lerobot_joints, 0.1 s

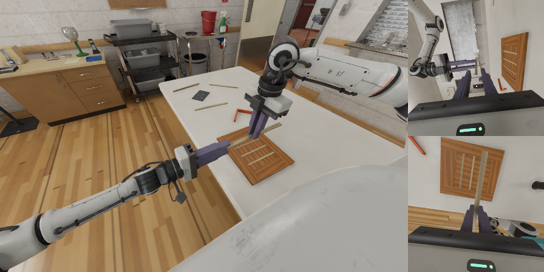R joints 91 79 -81 119 -85 99 -50, 368 -365 225, 0 0 -100, -100 0 0, 13. L joints 59 16 -94 94 17 12 -48, 369 -241 216, 0 -100 -1, -1 1 -100, 30. Torso joints 369. Base. Head -28 46. Camera 141 -38 579, 61 -33 -72, -47 -88 0
{"right_j1.pos": 90.7, "right_j2.pos": 78.8, "right_j3.pos": -80.9, "right_j4.pos": 118.7, "right_j5.pos": -85.1, "right_j6.pos": 98.6, "right_j7.pos": -49.8, "right_grip.pos": 10, "left_j1.pos": 59.4, "left_j2.pos": 15.8, "left_j3.pos": -94.1, "left_j4.pos": 94.0, "left_j5.pos": 17.2, "left_j6.pos": 12.0, "left_j7.pos": -47.8, "left_grip.pos": 24, "t1.pos": 369.0, "forward.pos": 0.0, "left.pos": 0.0, "turn_left.pos": 0.0, "pan.pos": -28.0, "tilt.pos": 46.0}

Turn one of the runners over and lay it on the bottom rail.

{"right_j1.pos": 90.9, "right_j2.pos": 78.7, "right_j3.pos": -80.8, "right_j4.pos": 118.6, "right_j5.pos": -85.0, "right_j6.pos": 98.9, "right_j7.pos": -49.7, "right_grip.pos": 0, "left_j1.pos": 61.2, "left_j2.pos": 22.2, "left_j3.pos": -96.0, "left_j4.pos": 98.7, "left_j5.pos": 21.0, "left_j6.pos": 14.3, "left_j7.pos": -50.8, "left_grip.pos": 24, "t1.pos": 367.2, "forward.pos": 0.2, "left.pos": 0.0, "turn_left.pos": 0.0, "pan.pos": -28.0, "tilt.pos": 46.0}
